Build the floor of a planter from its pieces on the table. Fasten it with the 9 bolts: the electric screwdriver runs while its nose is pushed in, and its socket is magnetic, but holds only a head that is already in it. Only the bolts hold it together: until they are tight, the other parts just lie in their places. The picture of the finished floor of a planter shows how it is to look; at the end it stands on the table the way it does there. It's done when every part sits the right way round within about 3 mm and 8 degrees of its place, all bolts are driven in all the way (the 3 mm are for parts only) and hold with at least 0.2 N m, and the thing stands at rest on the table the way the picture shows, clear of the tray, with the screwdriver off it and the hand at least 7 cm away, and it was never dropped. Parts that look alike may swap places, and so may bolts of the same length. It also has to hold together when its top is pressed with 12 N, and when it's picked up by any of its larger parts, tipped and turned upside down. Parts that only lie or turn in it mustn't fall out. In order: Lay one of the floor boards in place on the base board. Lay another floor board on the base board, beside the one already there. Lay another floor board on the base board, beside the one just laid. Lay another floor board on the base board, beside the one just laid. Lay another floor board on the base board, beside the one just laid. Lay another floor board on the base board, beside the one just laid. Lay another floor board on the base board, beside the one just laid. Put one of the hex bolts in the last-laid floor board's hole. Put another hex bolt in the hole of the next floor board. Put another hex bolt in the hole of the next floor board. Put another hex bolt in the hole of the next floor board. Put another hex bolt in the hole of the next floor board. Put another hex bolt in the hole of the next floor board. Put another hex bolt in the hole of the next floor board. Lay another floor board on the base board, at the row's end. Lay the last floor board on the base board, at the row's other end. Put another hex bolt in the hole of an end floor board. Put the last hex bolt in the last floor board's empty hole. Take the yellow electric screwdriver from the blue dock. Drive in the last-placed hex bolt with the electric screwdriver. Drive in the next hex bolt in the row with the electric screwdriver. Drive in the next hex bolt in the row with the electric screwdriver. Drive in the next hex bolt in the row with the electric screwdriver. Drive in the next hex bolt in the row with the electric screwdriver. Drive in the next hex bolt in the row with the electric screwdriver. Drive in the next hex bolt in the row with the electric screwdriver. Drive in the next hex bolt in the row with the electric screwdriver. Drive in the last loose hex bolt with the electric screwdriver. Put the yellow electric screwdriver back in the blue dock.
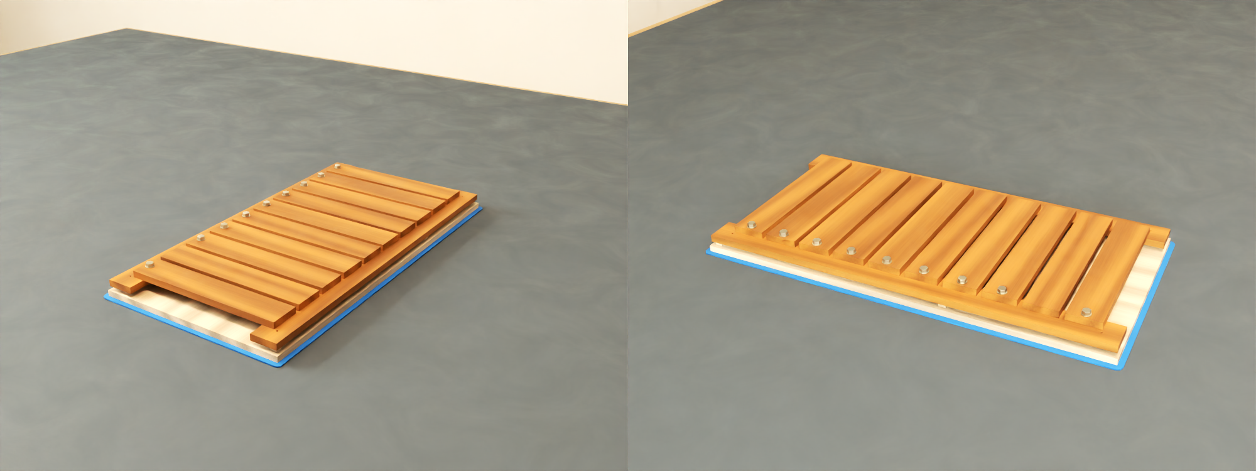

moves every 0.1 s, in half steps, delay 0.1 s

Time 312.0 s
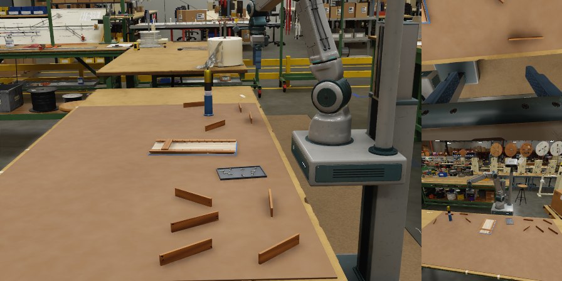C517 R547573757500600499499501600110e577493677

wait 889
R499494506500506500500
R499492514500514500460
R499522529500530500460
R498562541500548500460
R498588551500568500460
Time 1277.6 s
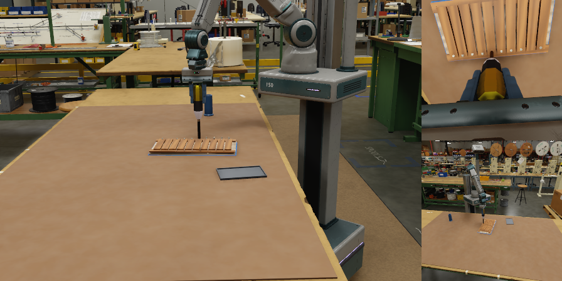C517 R487598699501600499400501508033e524470739

hold
R498506500
hold
hold
R500508502
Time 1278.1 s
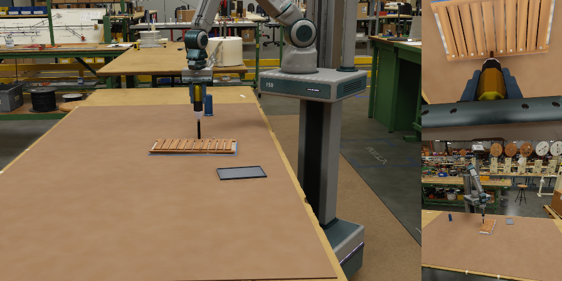C517 R487598699501600500400501508033e523470739

hold
hold
hold
hold
R498506501
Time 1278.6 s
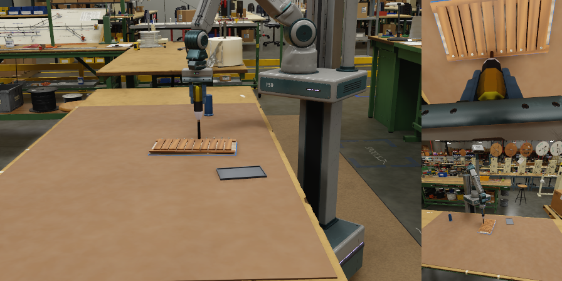C517 R487598699501600500400501508033e523470739

hold
hold
hold
hold
hold
hold
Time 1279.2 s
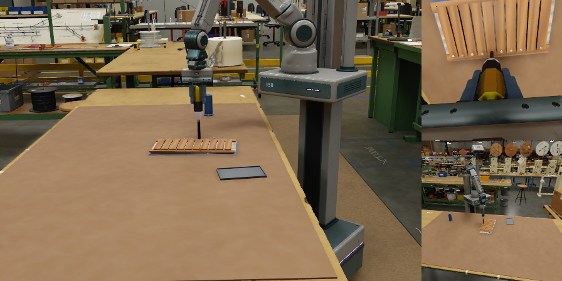C517 R487598699501600499400501508033e523470739

R498508501
hold
hold
hold
hold
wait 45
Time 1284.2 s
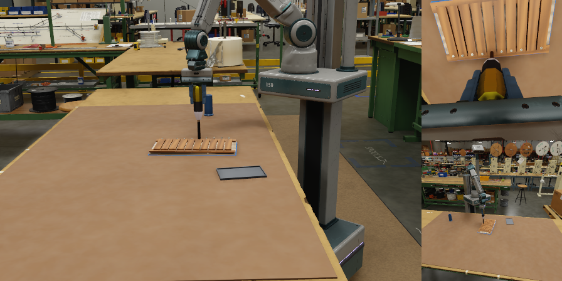C517 R487598699501600499400501508033e523471739

hold
hold
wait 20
R500502500
R500494500
R500486500
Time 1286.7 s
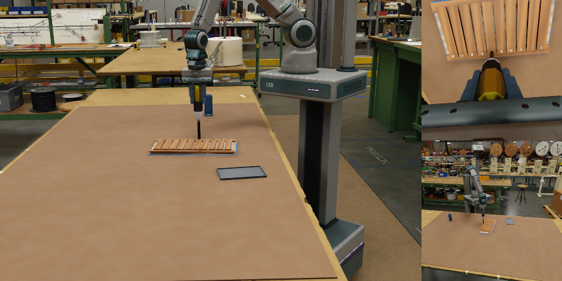C517 R487598699501600499400501508033e523470739

R500478500
R510474500
R531478499
R538492497
R532504497
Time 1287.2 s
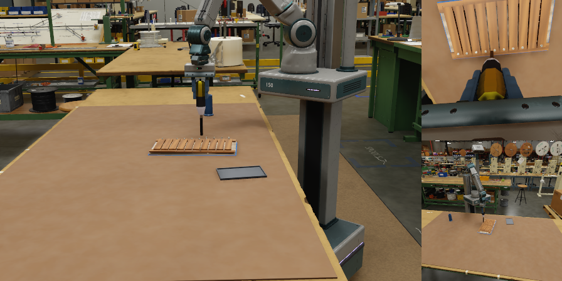C517 R491593699500600500400501508033e527467740

R516512500
R504512501
R500510498
R500508498
R502510499
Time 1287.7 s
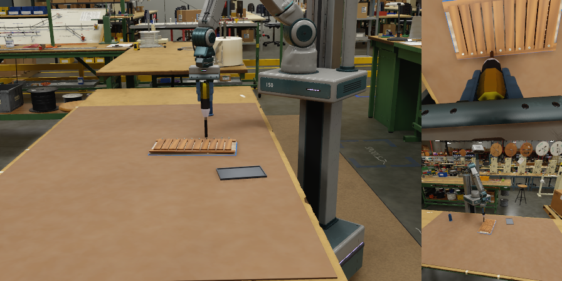C517 R494596698501600500400501508033e528466738

hold
R502508500
R502510500
R498510500
R500510500
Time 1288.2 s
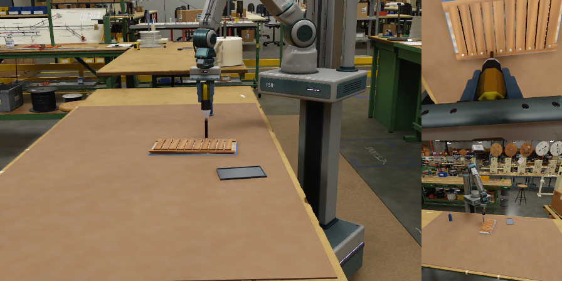C517 R494597698500600499400500508033e528467737

hold
hold
hold
hold
R500508502
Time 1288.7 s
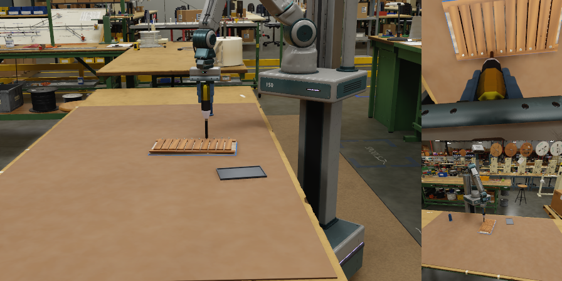C517 R494597698501600500400501508033e527467737

hold
hold
hold
hold
hold
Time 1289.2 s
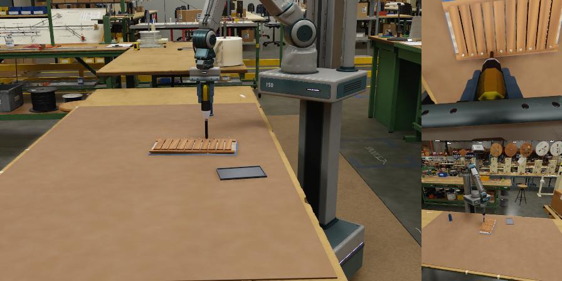C517 R494597698501600500400501508033e527467737

hold
R500508502
hold
hold
hold
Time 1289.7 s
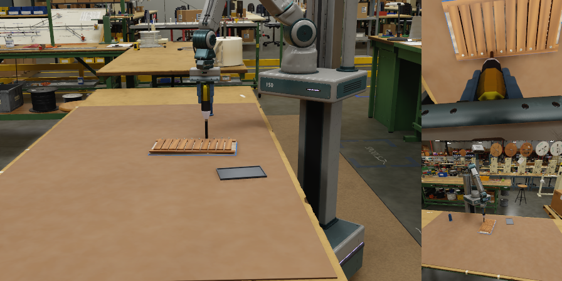C517 R494598698501600499400501508033e527467737

hold
hold
hold
hold
hold
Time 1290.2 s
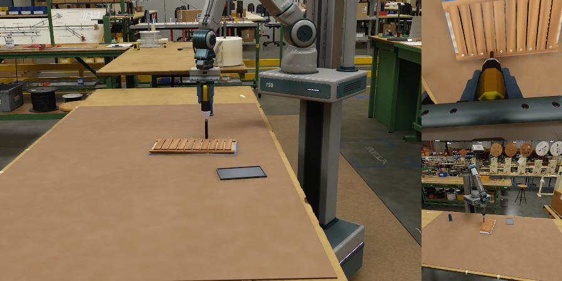C517 R494598698501600499400501508033e527467737

R498508501
hold
hold
hold
hold
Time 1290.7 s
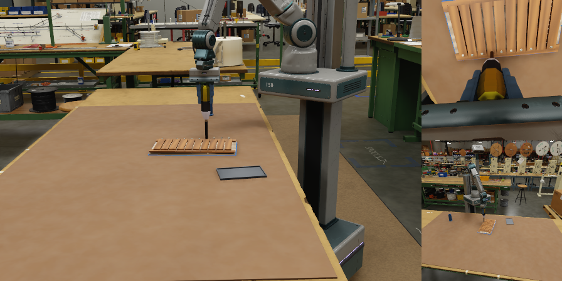C517 R494598698501600499400501508033e526468737

R500508502
hold
hold
hold
hold
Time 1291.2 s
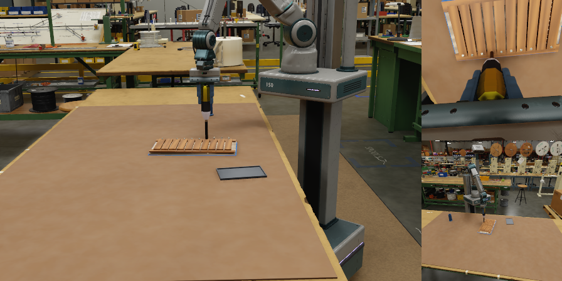C517 R494598698501600499400501508033e526468737

hold
hold
hold
hold
hold
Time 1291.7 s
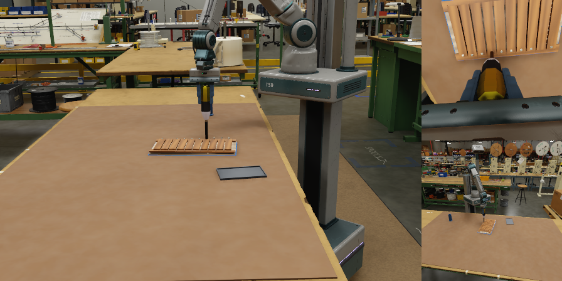C517 R494598698501600499400501508033e526468737

hold
hold
hold
hold
hold
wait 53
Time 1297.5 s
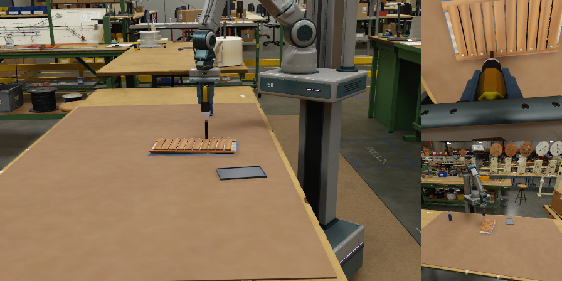C517 R494598698501600499400501508033e526468737

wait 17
R500504500
R500496500e501500506
R500488500
R500480500
R509474498
R528476496
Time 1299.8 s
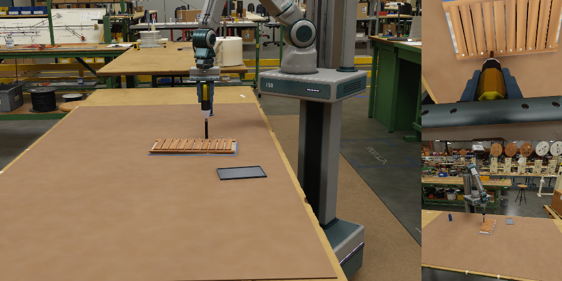C517 R494596698501600500400501508033e527467739

R538488497
R532500495
R521508497
R509512498
R502512500
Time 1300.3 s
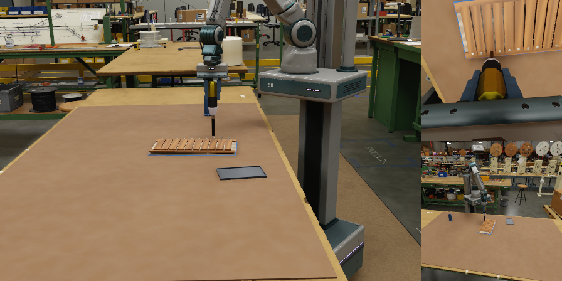C517 R501594697500600500400501508033e532463737

R500510500
R500508500
R500510502
R498510501
R500510502
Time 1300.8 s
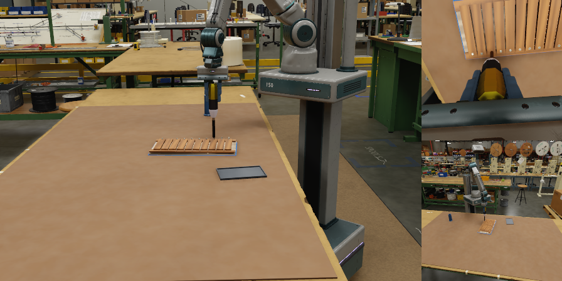C517 R501596697500600500400500508033e531464736

R500510498
hold
R496512499
hold
hold
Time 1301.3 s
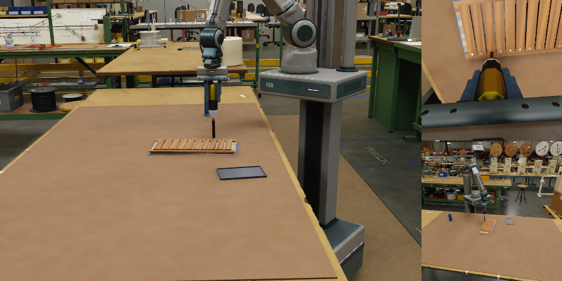C517 R501597697501600500400501508033e530465736

hold
hold
hold
hold
hold
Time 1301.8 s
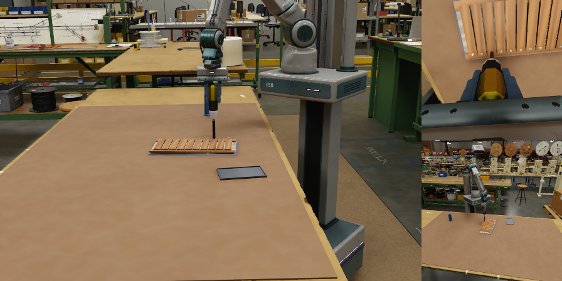C517 R501597697501600499400501508033e530465737

R500506502
hold
R500506502
hold
hold
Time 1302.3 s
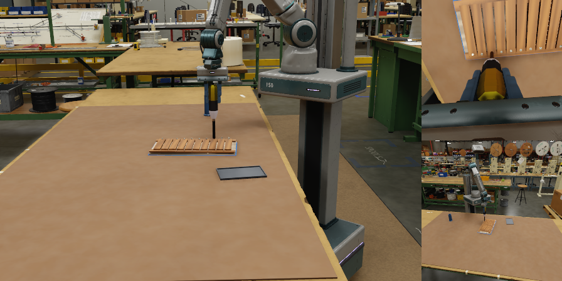C517 R501597698501600499400501508033e530465737

R500508502
hold
hold
hold
hold
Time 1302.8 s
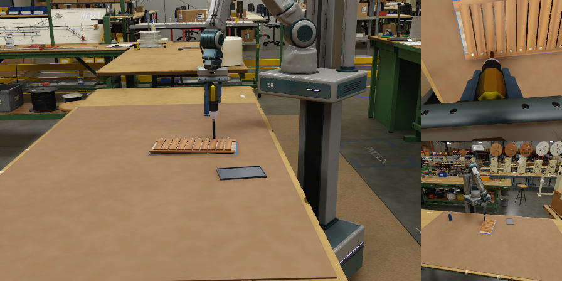C517 R501598698501600499400501508033e529465736

hold
hold
hold
hold
R500508502
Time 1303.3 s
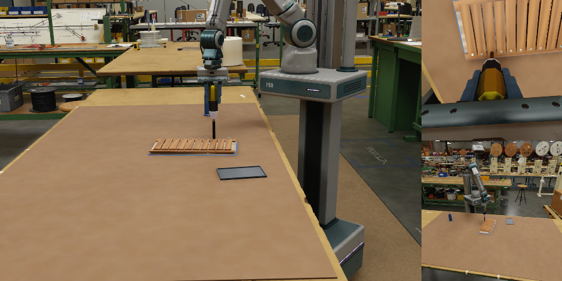C517 R501598698501600499400501508033e529465736

hold
hold
hold
hold
hold
